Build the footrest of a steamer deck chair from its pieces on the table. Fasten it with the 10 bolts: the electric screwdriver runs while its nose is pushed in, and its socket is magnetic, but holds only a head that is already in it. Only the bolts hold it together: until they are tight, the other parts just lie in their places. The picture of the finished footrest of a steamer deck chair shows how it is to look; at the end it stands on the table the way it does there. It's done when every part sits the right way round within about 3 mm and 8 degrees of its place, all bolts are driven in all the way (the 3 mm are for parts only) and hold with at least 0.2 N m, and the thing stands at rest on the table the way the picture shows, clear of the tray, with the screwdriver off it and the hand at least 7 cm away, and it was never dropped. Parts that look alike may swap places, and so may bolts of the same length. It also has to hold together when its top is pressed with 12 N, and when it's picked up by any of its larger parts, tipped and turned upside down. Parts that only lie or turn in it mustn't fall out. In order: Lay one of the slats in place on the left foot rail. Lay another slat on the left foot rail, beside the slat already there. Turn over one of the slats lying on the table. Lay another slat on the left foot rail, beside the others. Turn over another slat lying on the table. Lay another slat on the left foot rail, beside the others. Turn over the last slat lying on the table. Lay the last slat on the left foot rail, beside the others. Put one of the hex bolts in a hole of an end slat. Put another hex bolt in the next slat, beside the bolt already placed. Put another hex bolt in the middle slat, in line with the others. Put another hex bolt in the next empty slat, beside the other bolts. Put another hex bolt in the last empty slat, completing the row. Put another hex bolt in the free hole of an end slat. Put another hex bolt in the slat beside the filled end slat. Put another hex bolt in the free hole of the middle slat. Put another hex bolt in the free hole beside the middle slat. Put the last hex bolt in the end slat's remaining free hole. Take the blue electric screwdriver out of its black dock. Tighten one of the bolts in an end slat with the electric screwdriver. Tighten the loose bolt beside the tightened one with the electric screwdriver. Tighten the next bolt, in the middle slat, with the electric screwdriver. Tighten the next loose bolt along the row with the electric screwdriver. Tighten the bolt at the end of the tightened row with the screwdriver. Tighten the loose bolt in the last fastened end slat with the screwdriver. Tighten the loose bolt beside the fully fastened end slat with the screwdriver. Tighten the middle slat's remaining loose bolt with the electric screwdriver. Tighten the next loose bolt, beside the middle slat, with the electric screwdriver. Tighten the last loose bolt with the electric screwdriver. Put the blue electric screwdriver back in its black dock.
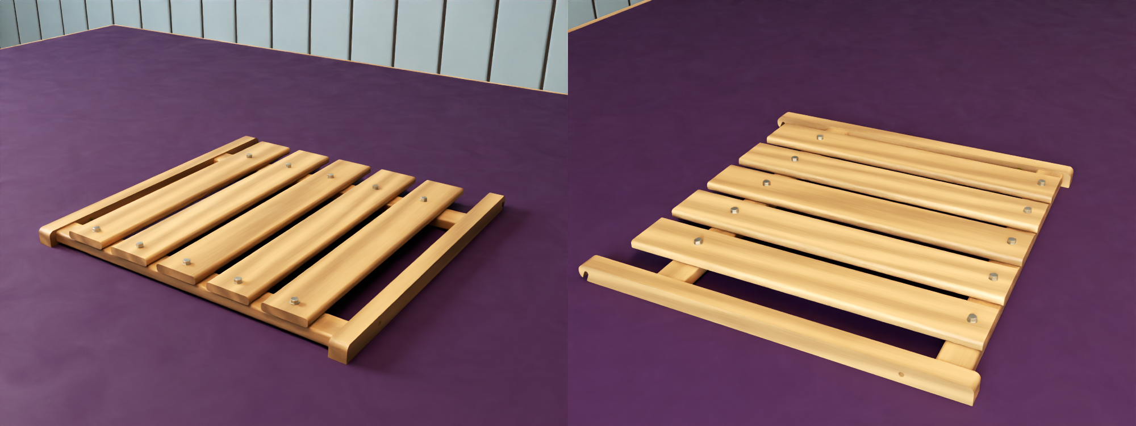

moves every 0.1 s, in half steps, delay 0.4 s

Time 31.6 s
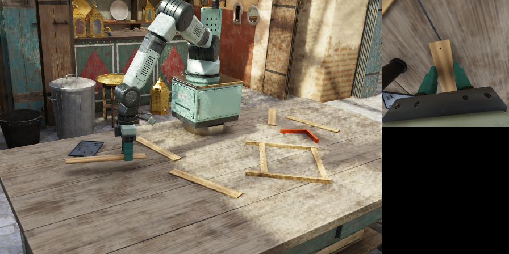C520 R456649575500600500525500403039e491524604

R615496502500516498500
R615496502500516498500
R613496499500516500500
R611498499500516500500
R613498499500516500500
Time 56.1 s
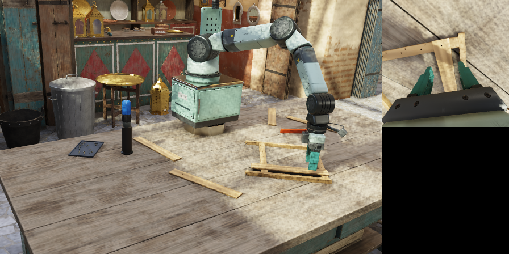C520 R619649574501600500486500401058e596540634

R520500604500452500500
R522502608500450500500
R520502608500450502500
R519504610500448502500
R522504608500450502500
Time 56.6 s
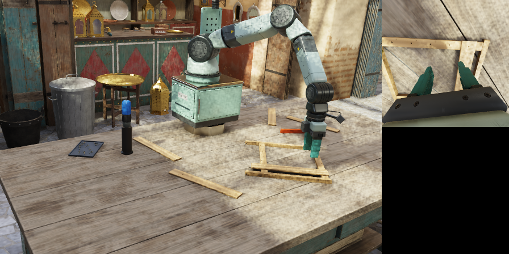C520 R622644591501600500514500401058e596529642

R520504604502452500500
R522504608502450500500
R522502608500450500500
R521504610500450500500
R521504610500450500500
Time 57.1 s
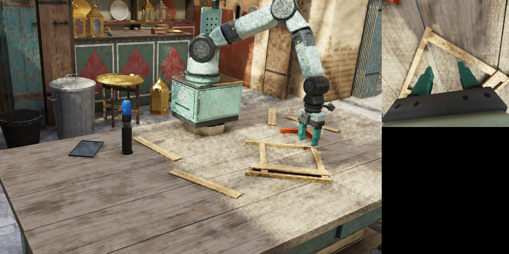C520 R628645620500600500557500418058e598520657

R520504608500450502500
R519506610500450502500
R520506608500450500500
R522504608500450500500
R522502606500450500500
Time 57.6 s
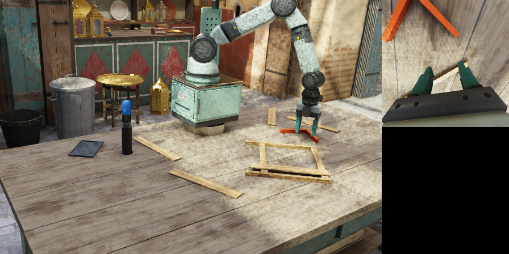C520 R633645648500600500587500452058e599517670

R523504610502448500500
R522504604502450500500
R522502606500452500500
R521502610500450500500
R522504606500450500500
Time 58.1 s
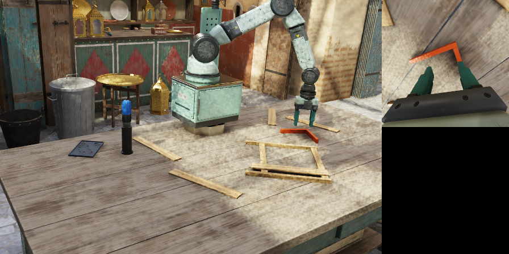C520 R639647677500600500600500496058e600517687

R522504608500450500500
R522504608500450500500
R519508599500454500500
R516514589502460498500
R511522566502470498500
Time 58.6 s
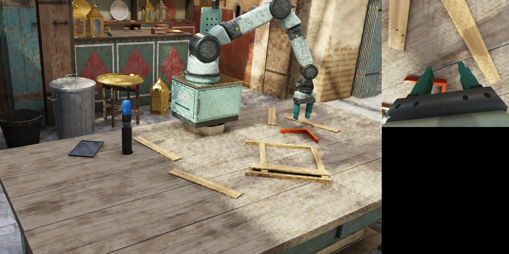C520 R645647705500600500591501541058e599521702

R509528540500480500500
R504528519500490500500
R501522506
R500514502
R500510500
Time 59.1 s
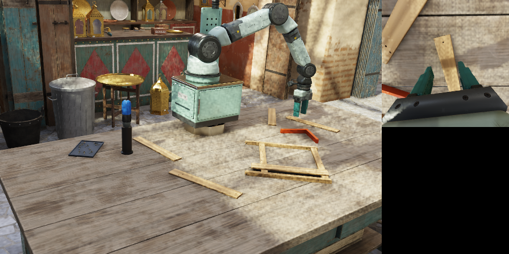C520 R649651727500600500571500570058e599528713

hold
hold
hold
hold
hold
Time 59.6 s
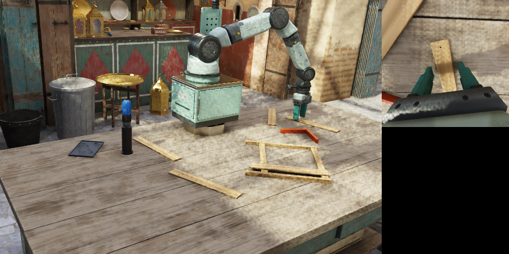C520 R649656729500600500569500572058e601533715

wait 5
R500502500500500500494
hold
R500504500
R500506500
R498508500
R498506500
R500506500
R500506500
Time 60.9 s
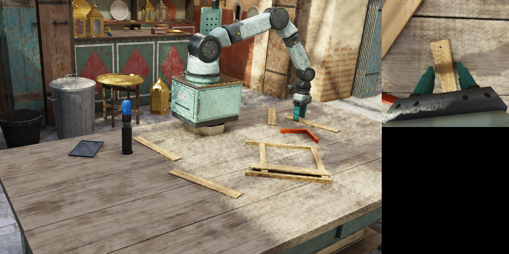C520 R649656728500600500569500572052e601533715

R500506500
R500506500
R500508500
R500508500
R500508500
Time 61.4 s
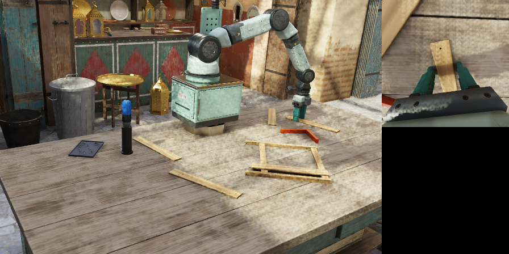C520 R649658728500600500569500572052e601534715

R500500500
hold
hold
hold
hold
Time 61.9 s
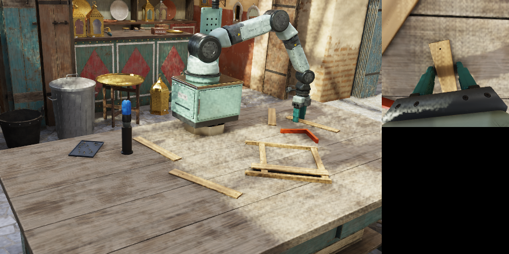C520 R649659728500600500569500572052e602535715

hold
R500500500500500500491
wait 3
R500500500500500500491
hold
R500500500500500500491
hold
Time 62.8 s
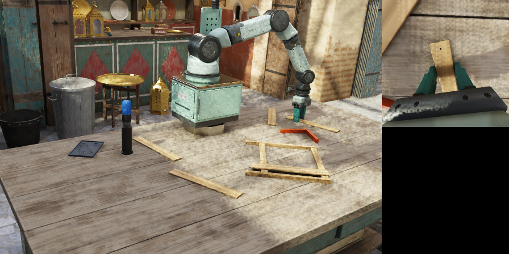C520 R649659728500600500569500572043e602535715

hold
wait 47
R500492500
R500478498
R498462486500506500500
R494452467500516500500
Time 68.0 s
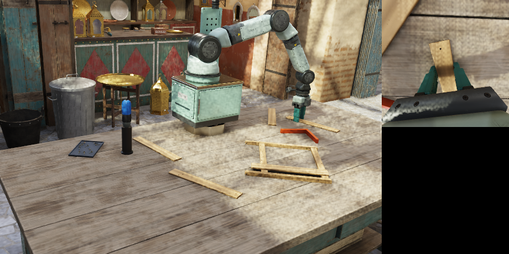C520 R649659728500600500569500572039e602535715

R489456444500530500500
R485472419500542500500
R483490405500546502500
R481494401500548500500
R479496400498550500500
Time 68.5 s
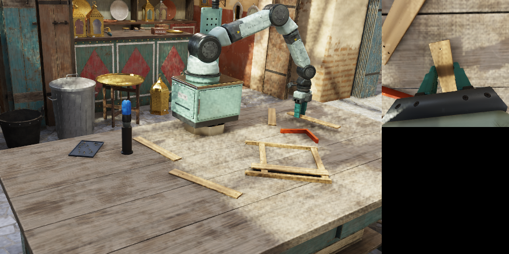C520 R648651724500600500575500566039e600529713

R480494398498552500500
R481496403500550502500
R482496399500550500500
R480498398500550500500
R481496401498550500500
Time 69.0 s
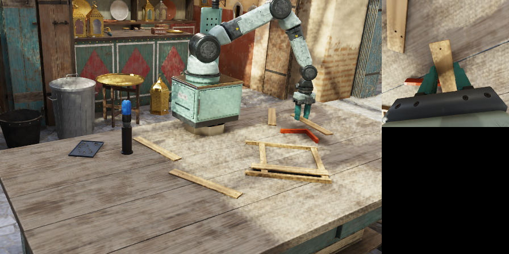C520 R643648699500600500596500528039e600521702

R483496403498550500500
R481496405500550500500
R479496400500550500500
R481496401500550500500
R481498403500550500500
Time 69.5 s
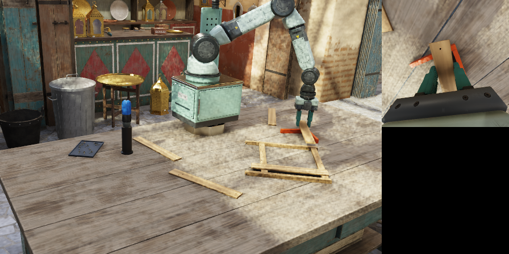C520 R638647673500600500599500483039e600518688

R479498402498550500500
R480500398498550502500
R481502403500550500500
R479502402500550500500
R478500398500550500500
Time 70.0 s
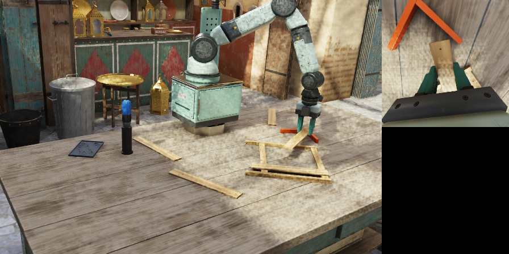C520 R633646647500600500580500440039e600517674

R480500398500550500500
R479502400498550500500
R479500400498550500500
R481500401500550500500
R481502405500548500500
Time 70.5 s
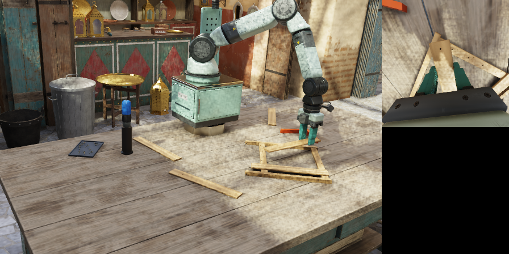C520 R627646621500600500546500411039e600521660

R483506417500542500500
R487510434498534500500
R490516452498524500500
R494520473500514500500
R498520488
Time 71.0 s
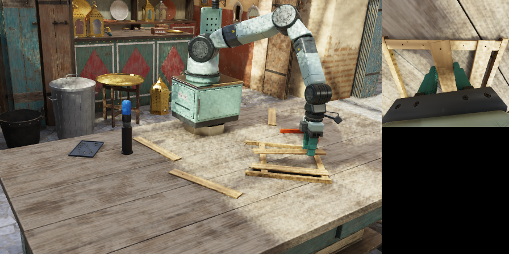C520 R622647595500600500502500400039e599529648

R501514496
R502510500
R500506500
hold
R500500500
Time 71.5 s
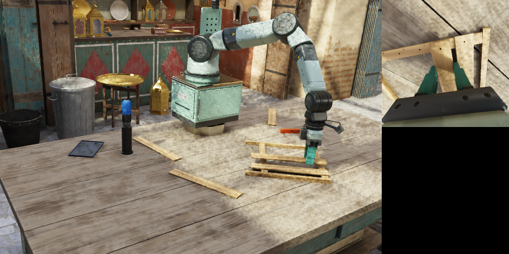C520 R620651586500600500486500401039e599536641

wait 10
R500504500
R502506500500502500500
R502508500
R500508500500500498500
R500508500
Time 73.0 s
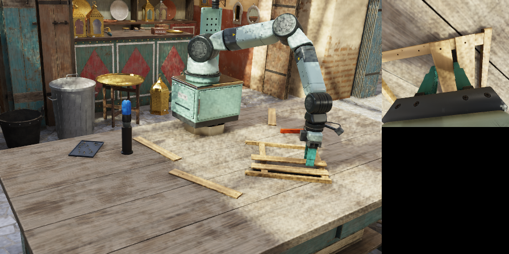C520 R620653586500600500487500401039e599537641

R500508500
R500508500
R498506500
R500506500
R500506500
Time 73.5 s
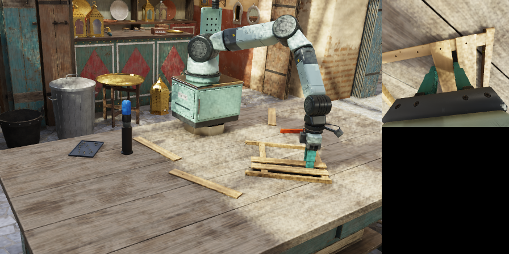C520 R621655586501600500486500401039e599538640

R500504500498498500500
R500504498500496498500
R500504498500498498500
R500502500498500500500
R500502500498504500500
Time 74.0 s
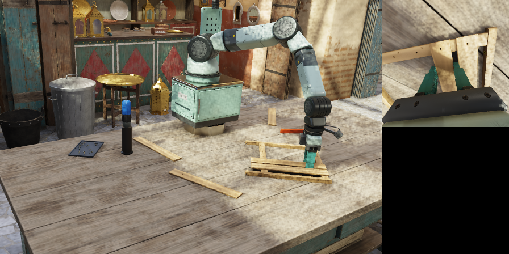C520 R621656586500600500486500401039e599539640

hold
hold
R502502502500500500500
hold
hold
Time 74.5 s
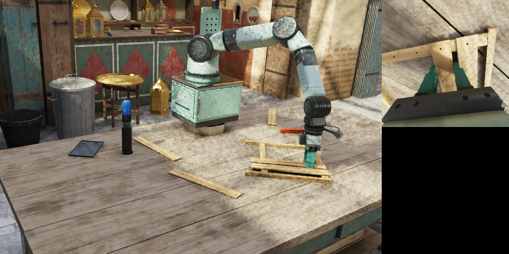C520 R621656586501600500486500401039e599539640

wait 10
R502502502500500500514
R502500502500500500503
hold
R510500499
R523498497
R539494497
R547490494
R537480495
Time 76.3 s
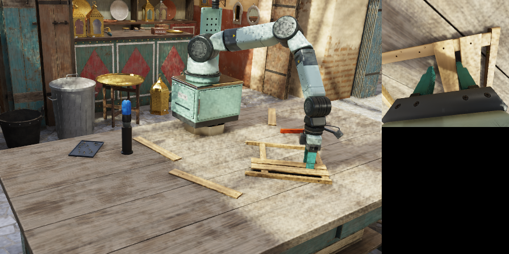C520 R621656586501600499486500401044e599539640

R517470496
R506466499
R502474500500500500520
R500482500
hold
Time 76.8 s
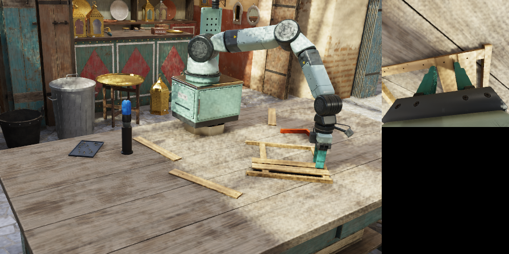C520 R630653585500600500486500401042e601543642

hold
R500500500
hold
hold
hold
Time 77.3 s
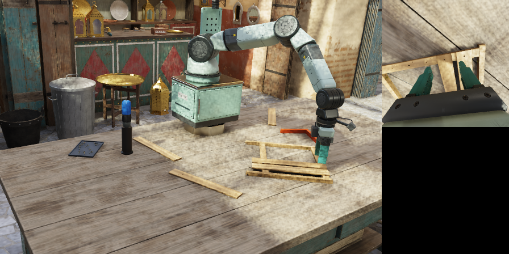C520 R630648585501600500486500401062e600539643

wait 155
R500496502500500500496
R497484510500498500500
R495476522500492500500
R494478546500484500500
R490488571500474500500
R486496591500468500500
R482502601502464500500
R483504607502462500500
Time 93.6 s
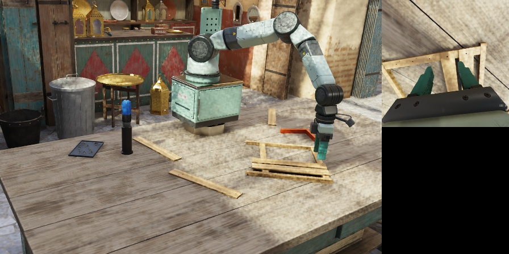C520 R630644589501600500490500401058e600535645

R483506607500462502500
R483506609500462502500
R483506611500460500500
R483504609500460500500
R483504609500462500500
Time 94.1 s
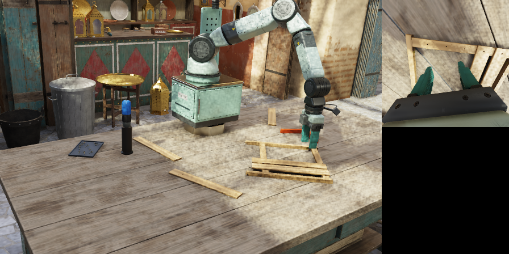C520 R626644613501600500520500402058e599523655

R484504605502464502500
R483506611502462502500
R483504609500462500500
R483504609500460500500
R484504605500462500500
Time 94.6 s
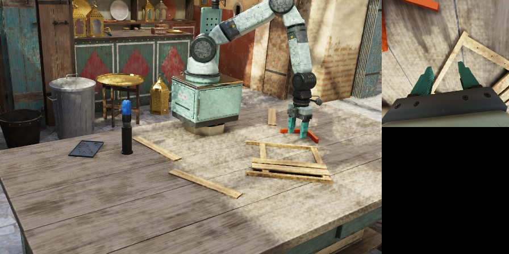C520 R621645642501600500553499415058e597514667

R483506607500462500500
R483504607500462500500
R483504609500462502500
R483504611502462502500
R484508605500462500500
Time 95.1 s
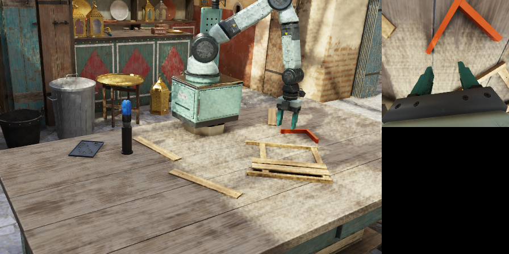C520 R617647670501600500579499439058e596510681

R486512591500468500500
R487518577500474500500
R491524551502482500500
R494530527502490500500
R499524510500496500500
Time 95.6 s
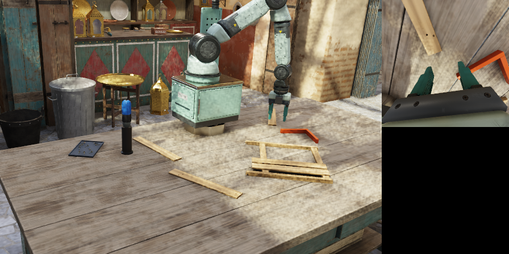C520 R613648698500600500595500470058e593510700

R500518502
R502510500
R500506498
hold
R500502498
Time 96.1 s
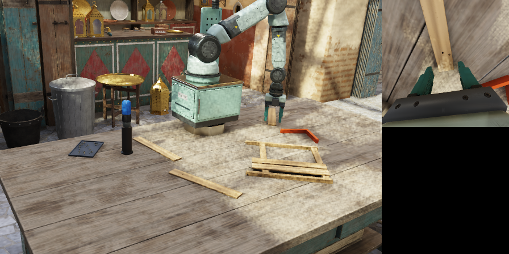C520 R611654708500600500598500481058e595515708

hold
R500500500
hold
hold
hold
hold
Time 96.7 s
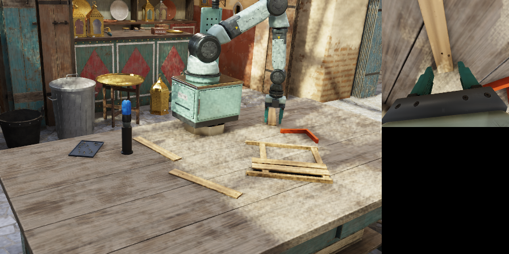C520 R611656708500600500598500481058e596517707

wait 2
R500500500500500500494
R500502500
R498506498
R499508496500500500504
R499506496
R500506500
R500506500
R502506500
R502506500
R500508500
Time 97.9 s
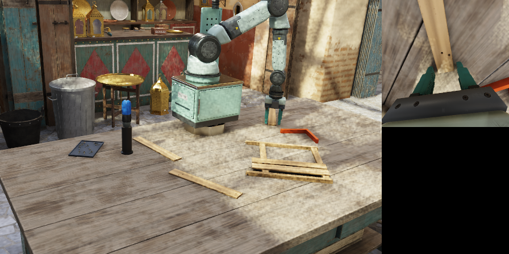C520 R611657707500600500598500481052e596518707

R500508500
R500506500
R500500500
hold
hold
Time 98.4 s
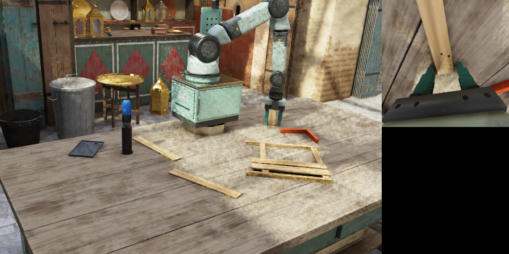C520 R611659707500600500598500481052e598519706

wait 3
R500500500500500500494
hold
R500500500500500500494
R500500500500500500494
hold
R500500500500500500494
hold
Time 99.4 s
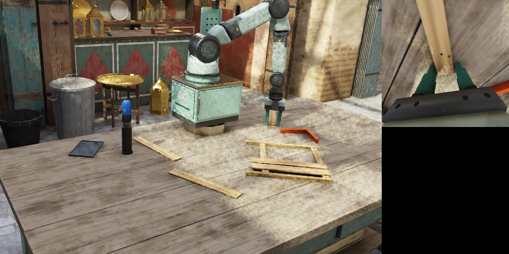C520 R611659707500600500598500481045e598520706

hold
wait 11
R500492500
R502476498496500499500
R503456492492500501500
R506436485485500504500
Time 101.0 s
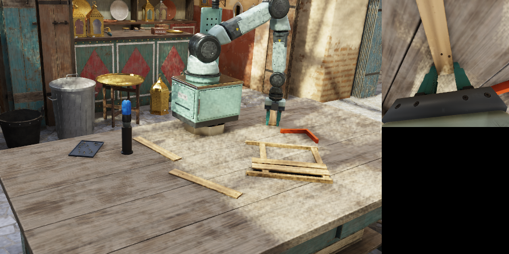C520 R611659707500600500598500481039e598520706

R509420475479500505500
R517404464473500504500
R521400450467500506500
R524400441460500509500
R528406431456500508500
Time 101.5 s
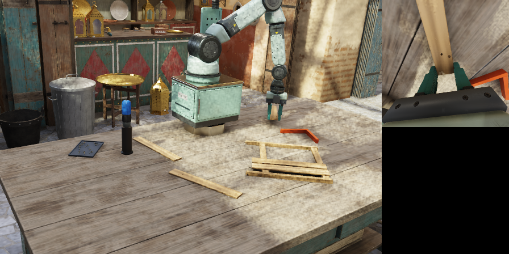C520 R612649705498600492598500481039e591514714

R531408421456500508500e475508533
R536414412458500508500
R539424408461500507500
R539432406461500507500
R542438403463500507500
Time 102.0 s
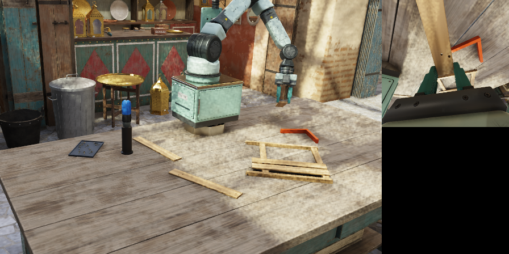C520 R618623690492592461598500481039e573509734

R544442403465500507500
R544444403465500505500
R542446403465500505500
R542448399465500507500
R544454397463498507500
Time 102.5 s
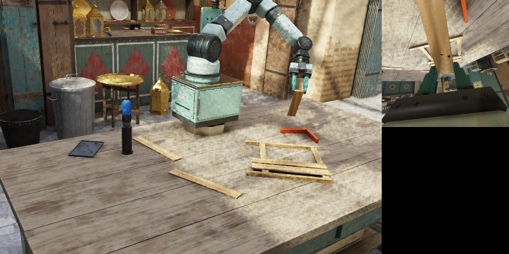C520 R628605666487573433598500481039e575515737

R545460395463498507500
R545468395463500507500
R545472393461500507500
R544478397458498508500
R546482397454498510500
